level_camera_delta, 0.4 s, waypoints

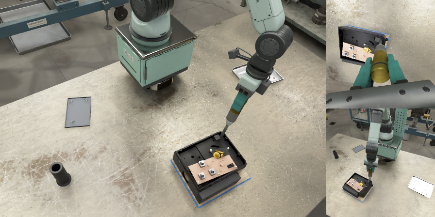R 286 580 474, -7 99 -9, 64 11 76, 32. Camera 829, 6 80 60, 100 -8 0

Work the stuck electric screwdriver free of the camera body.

R503499503498500500468
